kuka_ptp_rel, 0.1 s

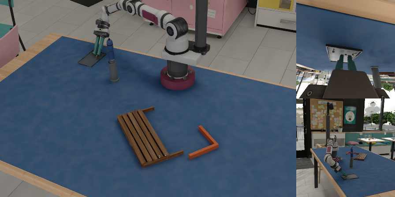R joints 112 83 35 5 106 18, -38 -506 21, 70 7 -71, -10 99 0, 12. Camera 1446 665 1130, -68 -40 -61, -46 88 -6

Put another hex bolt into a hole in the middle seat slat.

PTP_REL {A1 0.00, A2 0.38, A3 -0.42, A4 -0.05, A5 0.10, A6 0.01}
GRIP(0.1)
